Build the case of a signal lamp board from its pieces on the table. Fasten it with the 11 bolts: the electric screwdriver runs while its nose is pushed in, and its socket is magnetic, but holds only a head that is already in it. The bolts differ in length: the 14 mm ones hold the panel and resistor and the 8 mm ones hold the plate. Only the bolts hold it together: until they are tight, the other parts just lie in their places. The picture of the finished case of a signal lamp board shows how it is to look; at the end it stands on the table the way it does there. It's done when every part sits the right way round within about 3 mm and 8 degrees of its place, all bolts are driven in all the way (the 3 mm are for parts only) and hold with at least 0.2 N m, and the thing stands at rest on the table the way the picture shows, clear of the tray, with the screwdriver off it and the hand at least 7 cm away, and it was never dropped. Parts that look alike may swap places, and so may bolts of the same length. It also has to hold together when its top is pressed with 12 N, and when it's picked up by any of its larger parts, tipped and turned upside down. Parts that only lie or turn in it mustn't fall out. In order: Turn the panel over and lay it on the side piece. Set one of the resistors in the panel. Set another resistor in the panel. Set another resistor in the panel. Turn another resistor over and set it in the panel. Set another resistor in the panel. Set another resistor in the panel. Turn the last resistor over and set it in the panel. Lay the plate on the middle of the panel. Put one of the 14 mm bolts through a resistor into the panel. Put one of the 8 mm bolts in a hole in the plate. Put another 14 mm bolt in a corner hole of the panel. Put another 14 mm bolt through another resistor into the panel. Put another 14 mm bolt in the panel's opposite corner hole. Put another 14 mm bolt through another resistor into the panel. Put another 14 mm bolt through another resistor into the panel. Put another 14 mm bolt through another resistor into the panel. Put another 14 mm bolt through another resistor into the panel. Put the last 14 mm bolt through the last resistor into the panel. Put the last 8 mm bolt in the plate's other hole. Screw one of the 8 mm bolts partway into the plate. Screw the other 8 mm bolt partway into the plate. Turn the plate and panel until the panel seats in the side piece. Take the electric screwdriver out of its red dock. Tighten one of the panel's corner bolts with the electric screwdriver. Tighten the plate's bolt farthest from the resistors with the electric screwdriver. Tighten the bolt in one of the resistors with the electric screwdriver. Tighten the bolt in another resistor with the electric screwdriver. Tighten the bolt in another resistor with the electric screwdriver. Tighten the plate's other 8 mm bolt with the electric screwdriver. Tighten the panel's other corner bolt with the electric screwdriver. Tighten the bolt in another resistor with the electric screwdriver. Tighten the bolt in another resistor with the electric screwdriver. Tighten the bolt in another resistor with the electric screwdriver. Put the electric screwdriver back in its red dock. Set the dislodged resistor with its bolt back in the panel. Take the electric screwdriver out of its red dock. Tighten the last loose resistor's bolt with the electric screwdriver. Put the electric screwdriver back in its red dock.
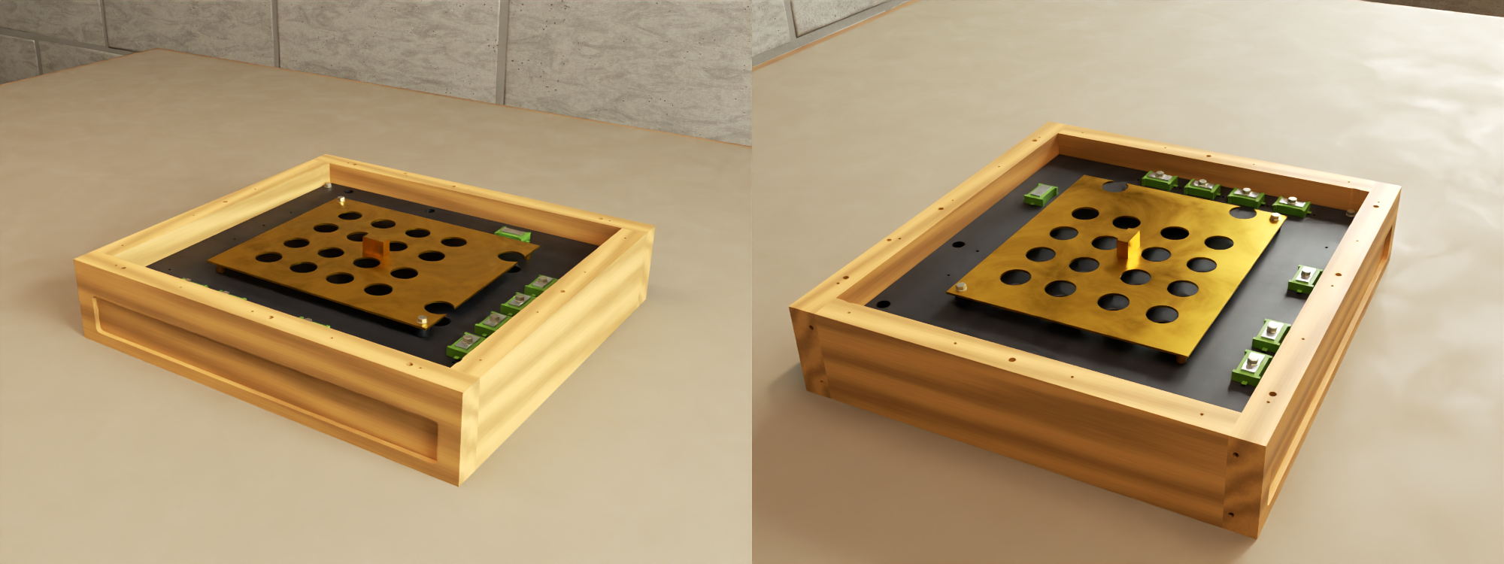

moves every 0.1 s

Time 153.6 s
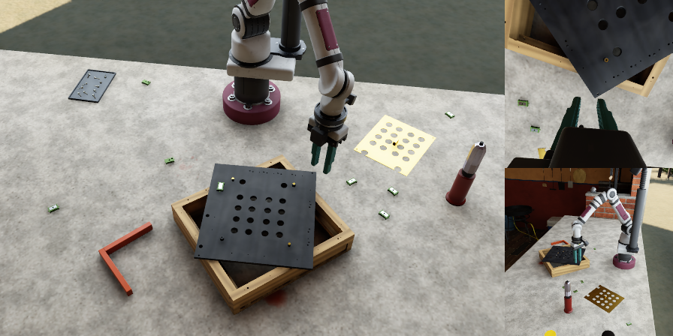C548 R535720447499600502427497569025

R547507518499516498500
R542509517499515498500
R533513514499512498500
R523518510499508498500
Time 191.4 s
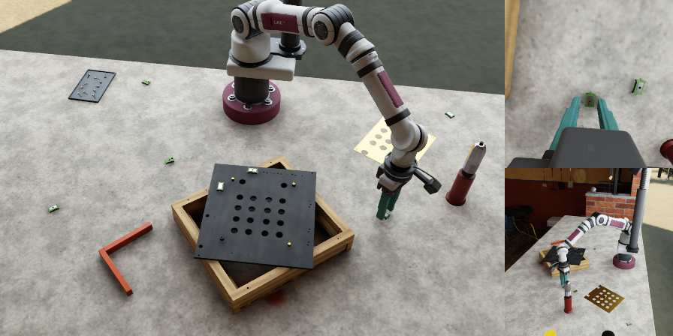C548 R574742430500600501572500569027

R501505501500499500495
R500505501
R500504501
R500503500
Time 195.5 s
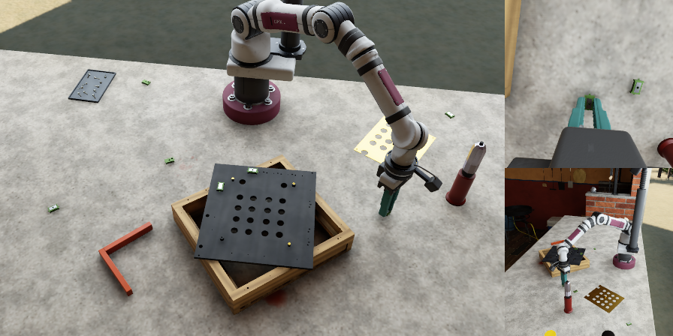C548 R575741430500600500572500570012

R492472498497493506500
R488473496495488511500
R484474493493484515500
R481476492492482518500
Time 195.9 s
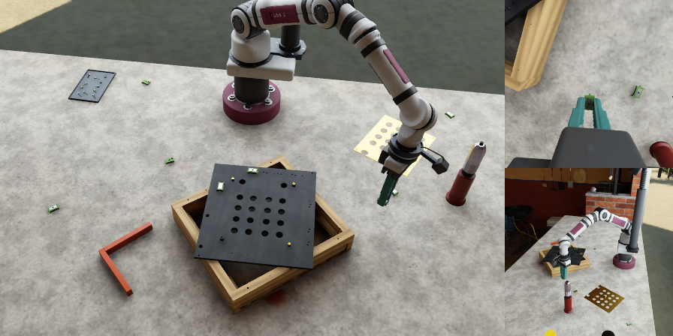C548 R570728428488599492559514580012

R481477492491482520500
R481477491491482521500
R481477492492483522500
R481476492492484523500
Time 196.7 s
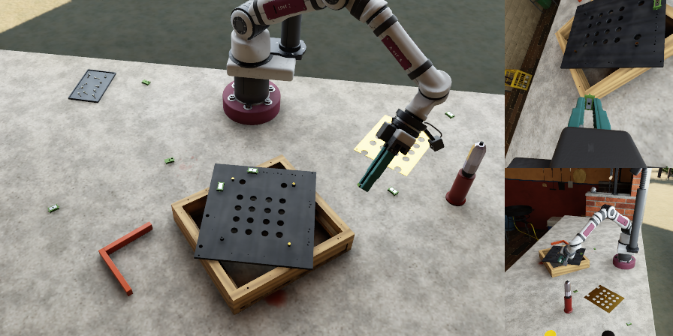C548 R555709421449574456498550587012

R483473491493487525500
R483473491493487525500
R484474492494487525500
R485475493494489525500
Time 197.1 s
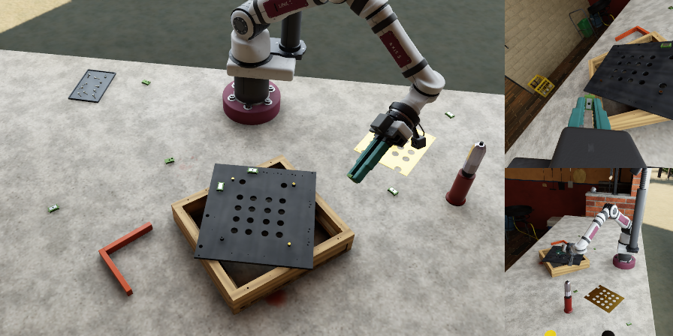C548 R547697417438548438462551577012

R488479494495491520500
R492486496496494514500
R496493498498497508500
hold
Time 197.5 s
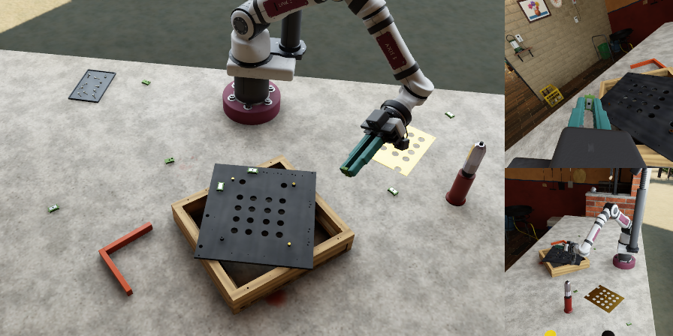C548 R542690415436527428441543568012

hold
hold
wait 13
R498502503503501499500
R495505506506502497500
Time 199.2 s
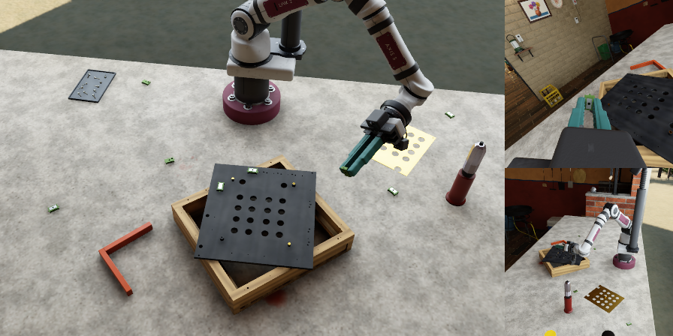C548 R542690415436528429441542569012

R490511511512504493500
R486516516519506489500
R485518520523507486500
R484519521523507484500
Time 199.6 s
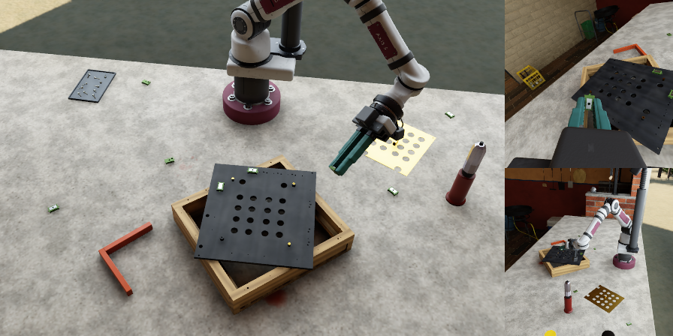C548 R537696422437553443452531582012

R483519522521508482500
R484519523520509480500
R486518524518509479500
R486518523516510478500
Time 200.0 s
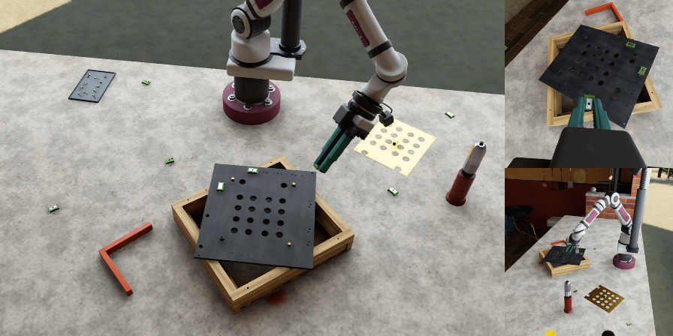C548 R530704431451581469469517593012

R486517523515511478500
R487516522513512477500
R488516522510513478500
R488515521508515479500
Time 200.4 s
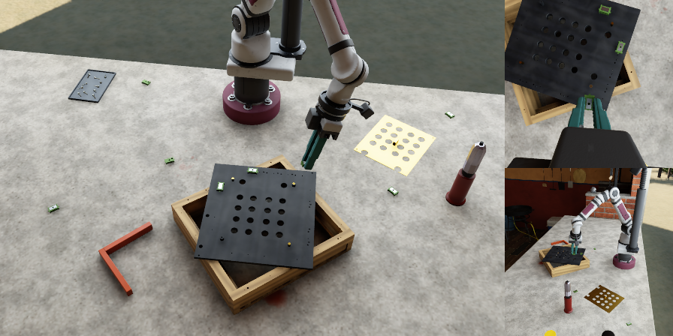C548 R526710439474596489487507599012

R489514518506515481500
R491515514504513485500
R494518510502509491500
R497520505501504496500
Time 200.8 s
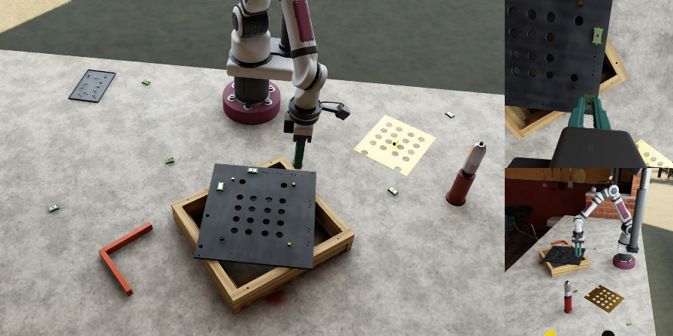C548 R521716446498600500508501600012

R498518501501502498500
R499514500
R499509500
hold
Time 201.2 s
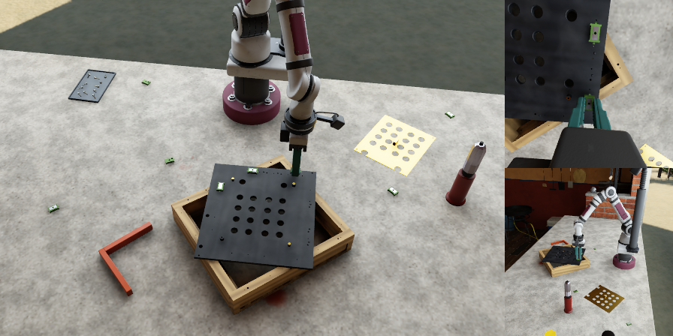C548 R520724447501600501511499599012

R500501501
hold
R500500500
hold
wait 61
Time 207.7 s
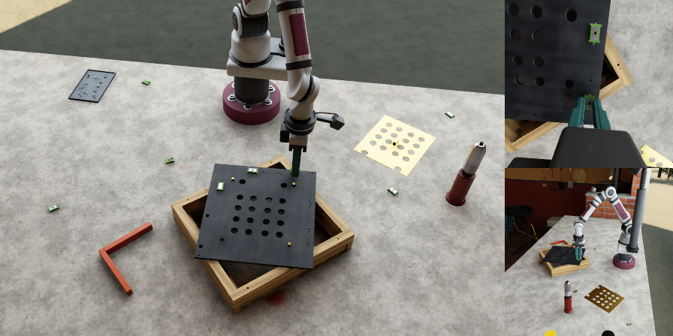C548 R520724447501600501511499599012

R500502500
R501503500
R501504500
R500504499
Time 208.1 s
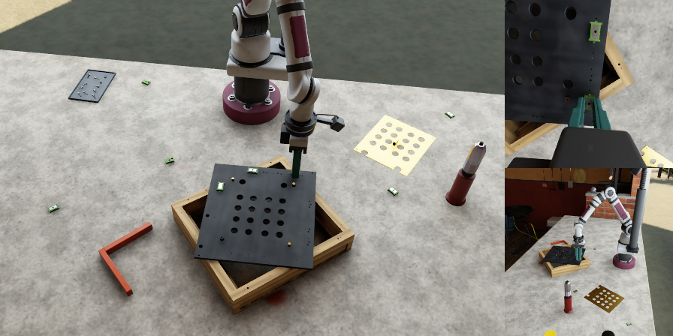C548 R521726447500600501511499599012

R500504499
R500503500
R500503500
R500503500
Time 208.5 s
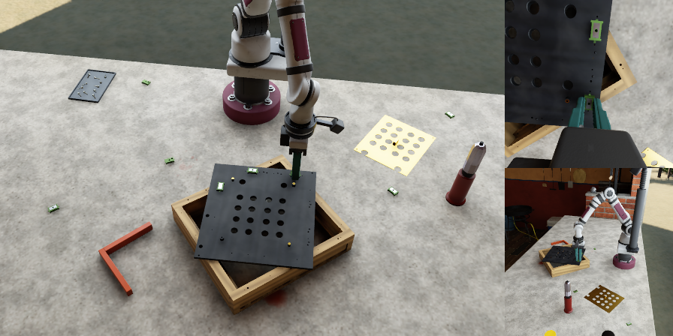C548 R521727447501600501511499599012

R500503500
R500504500
R500505500
R500500500
hold
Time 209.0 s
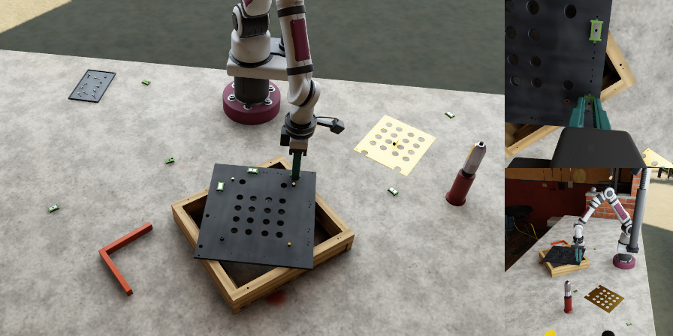C548 R521727447500600501511499599012

hold
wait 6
R499499500500500500514
R499499500500500500508
hold
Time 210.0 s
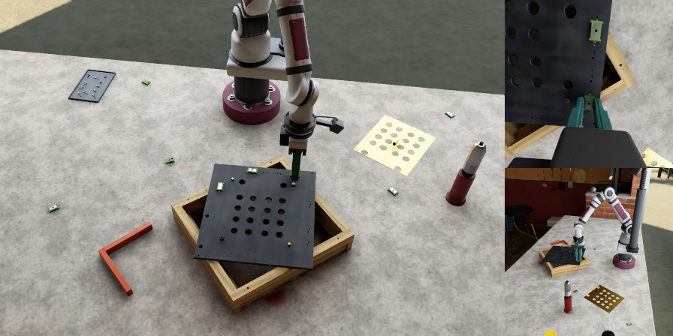C548 R520727447501600501511499599020

hold
R500499500
R500496500
R500494500
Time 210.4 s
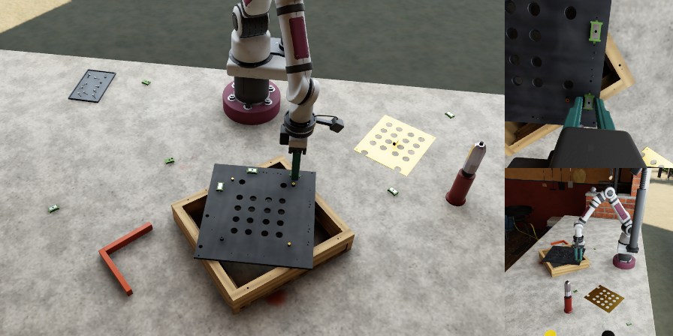C548 R520726447501600501511499599020

R501493499
R501494499
R500496500
hold
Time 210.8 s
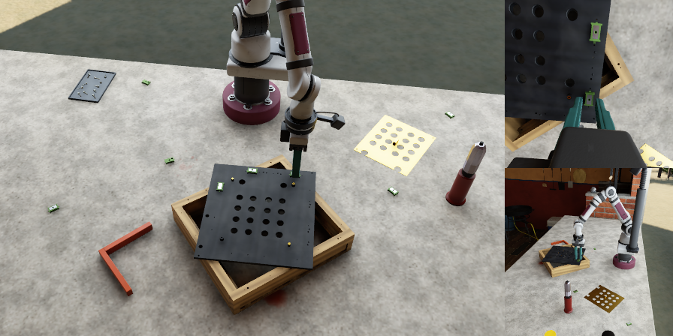C548 R521723447501600501511499599020

hold
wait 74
R500495500
R500488500
R504482500500501500500
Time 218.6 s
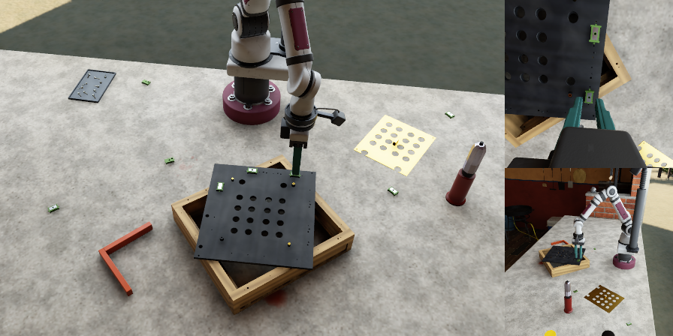C548 R521720447501600500511499599020

R510480500501502501500
R522488499503507502500
R535501500504511502504
R544510500504514502500
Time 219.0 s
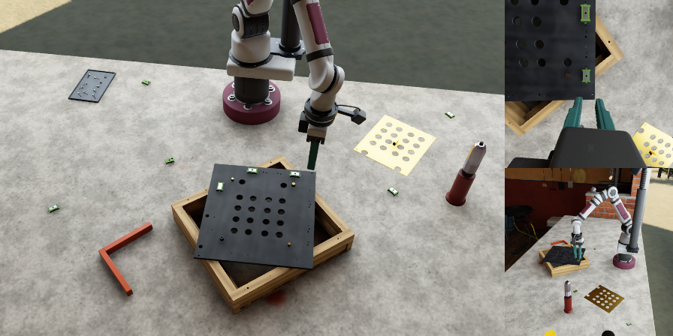C548 R532717447498600505523496597020

R548513500504516503500
R549514501503517503500
R549515502501518503500
R549516502500518502500
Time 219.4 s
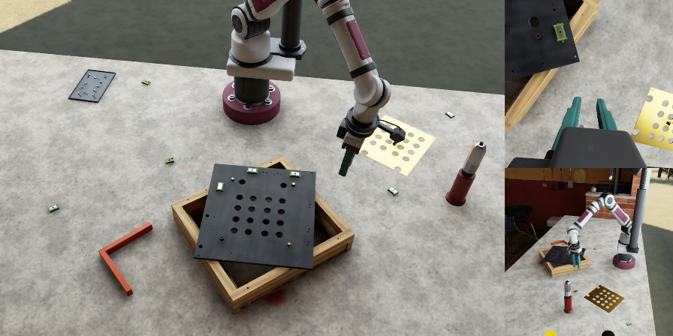C548 R552723447493599510547495588024

R550516501499519502500
R550516501498519501500
R551515501498520501500
R548516501497519500500
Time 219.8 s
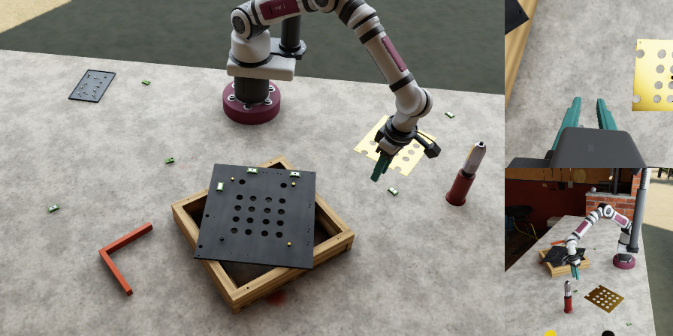C548 R573729448491599510570499572024

R542519501497517499500
R528521500498511499500
R513522500499505499500
R504520499
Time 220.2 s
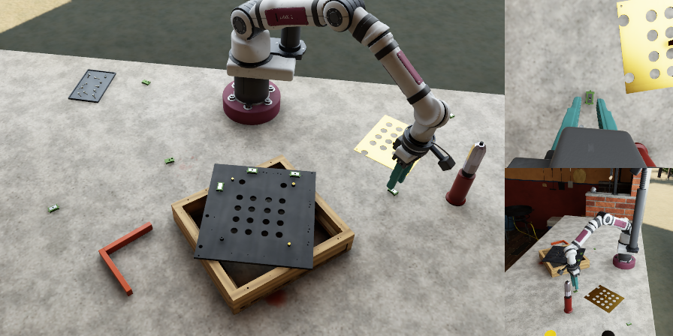C548 R583738449492599509579500562024

R500516499
R499509499
hold
hold
hold
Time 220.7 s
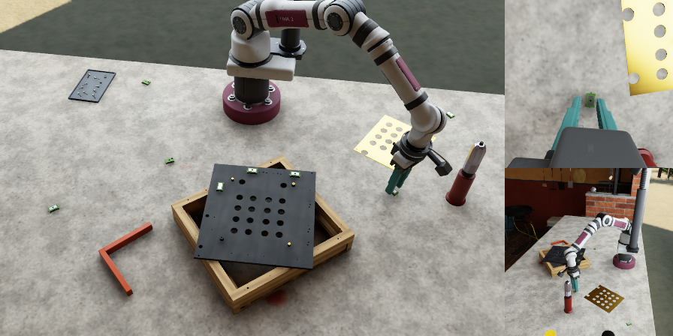C548 R583741448493599509579500562024

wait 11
R501501501
R501503501
R501504501500500499503
R501504501
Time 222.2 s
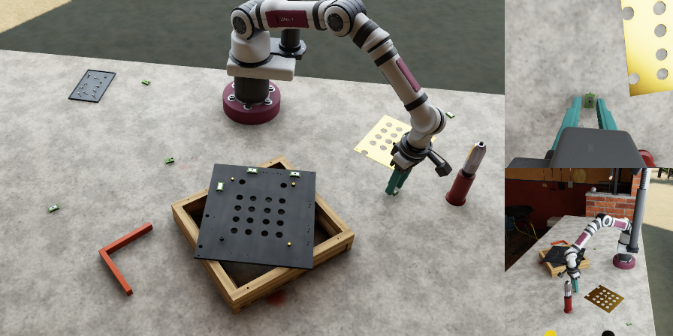C548 R583742449494599509579500562025

R501504500500499500497
R500504500500499500500
R500503500
R500503500
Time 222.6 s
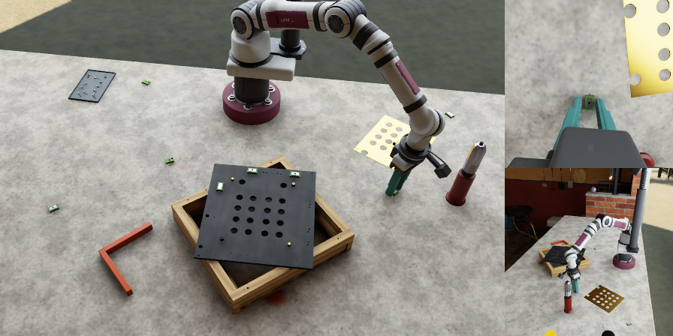C548 R583743449494599509578499562022

R500503500
R500503500
R500503500
R500500500
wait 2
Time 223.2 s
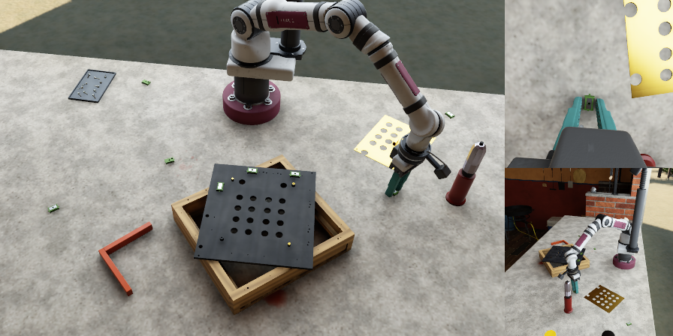C548 R583744449494599509578499562022

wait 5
R500499500
R500498500500500500478
hold
hold
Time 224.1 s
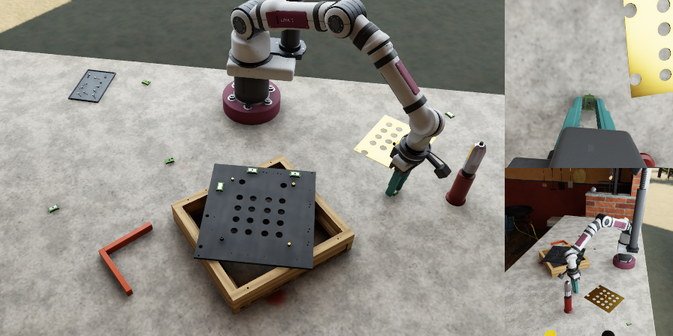C548 R583744449494599509578499562021

hold
hold
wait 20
R500497500
R500492500
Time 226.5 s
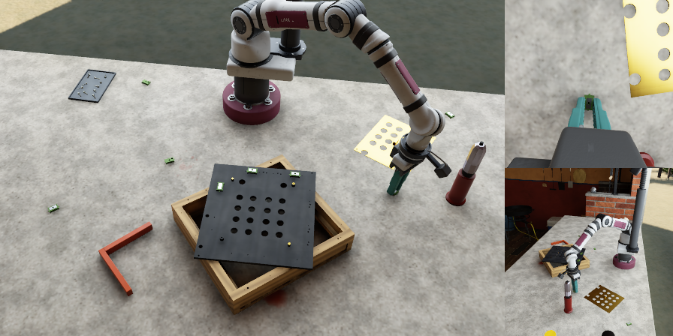C548 R583743449494599509578499562012

R499485500
R498476499499499501500
R494471497497496505500
R488471493495491509500
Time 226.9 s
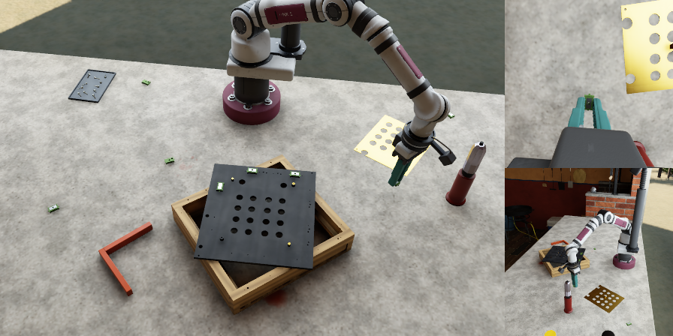C548 R581732448490599505575504566012

R483472489492487514500
R480473486489484518500
R478473484488484520500
R477473484488485521500
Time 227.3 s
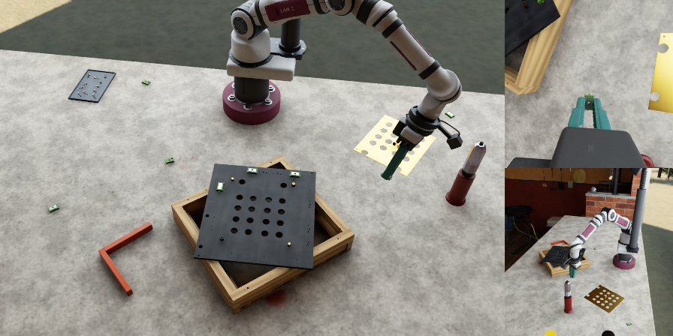C548 R574722443470595488558528577012

R477473484487486523500
R477472484487487524500
R478471484487488524500
R479470484487489524500
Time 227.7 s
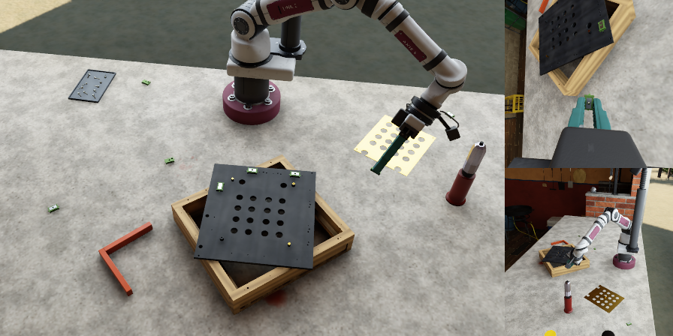C548 R563709435445574462525559577012

R479469484487490525500
R479469484487491525500
R480469485487492524500
R480470485487493524500
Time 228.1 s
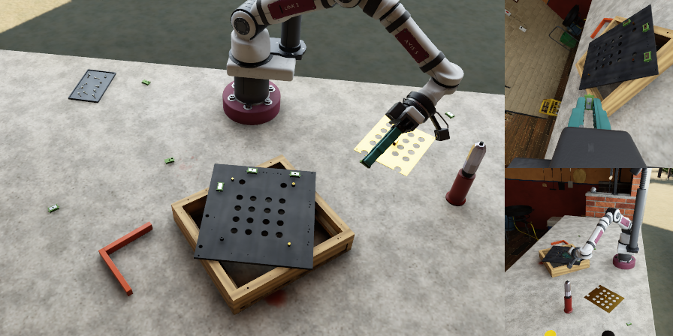C548 R555698429432548444497574567012

R484474488489494521500
R490482492492496515500
R495490496496498509500
R498496498498499504500
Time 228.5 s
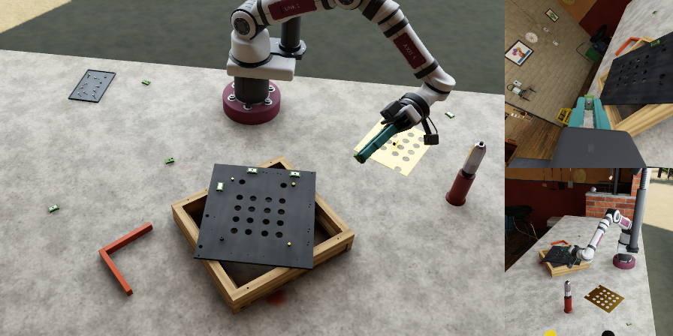C548 R550689425428525436475578558012

hold
hold
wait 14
R500500500501500500500
R498502500505500501500
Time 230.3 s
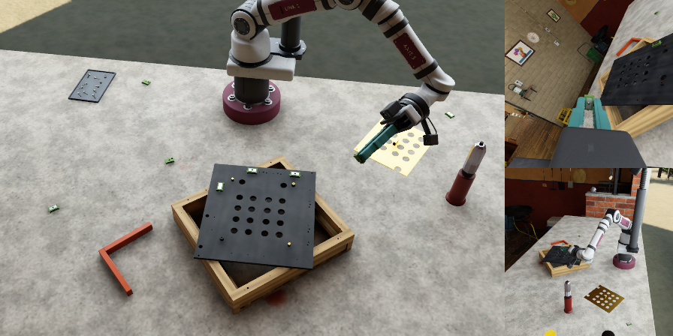C548 R550689425428525435475577558012

R496504498510500502500
R492508496519500503500
R489511494527499504500
R487513492532496503500
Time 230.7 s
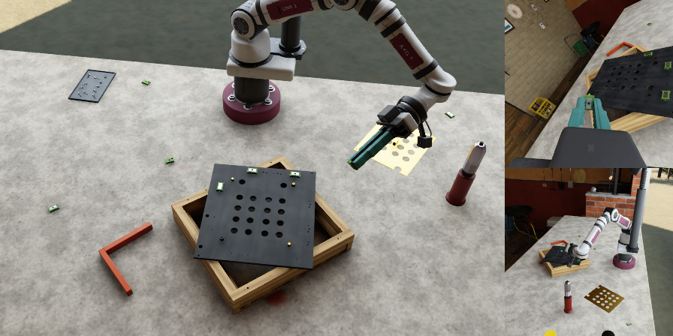C548 R547693423427540445470554579012

R487513492533494501500
R487513492533492499500
R487513493531490498500
R488513493530488496500
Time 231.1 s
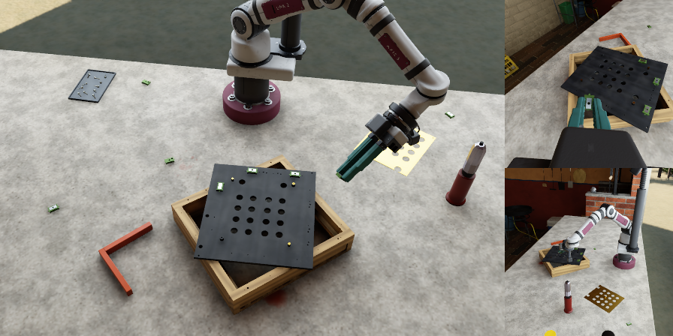C548 R541699420434564460459513590012

R488513492529487495500
R489512492526485493500
R489512492524483492500
R489512492522482491500
